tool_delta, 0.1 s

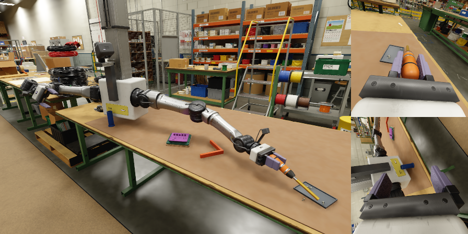R -807 303 1191, 84 50 -21, -54 82 -22, 92. L 400 446 648, 53 7 -85, -85 0 -53, 31. Base. Camera 537, -1 35 94, 100 2 0

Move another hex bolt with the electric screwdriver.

R500500500 L495500500500500500469 B500500500
